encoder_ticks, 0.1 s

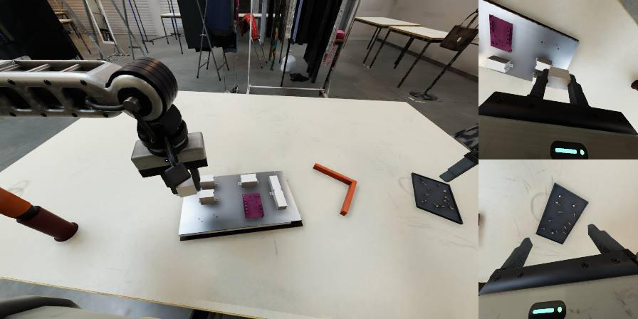R joints 113 71 -121 68 -80 84 -19, 441 -549 108, 0 0 -100, 23 -97 0, 110. L joints 100 48 -91 133 -81 90 105, 308 148 137, 0 1 -100, -35 94 1, 37. Torso joints 316. Base. Head 6 46. Camera 120 9 430, 69 8 -72, 11 -99 0
3329,2859,671,2817,1142,3005,1830,110,3181,2597,1008,3557,1123,3075,3245,37,316,0,0,2048,2120,2572

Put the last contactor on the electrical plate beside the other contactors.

3330,2859,671,2818,1141,3005,1830,110,3142,2528,987,3578,1069,3041,3268,27,316,0,0,2048,2120,2572
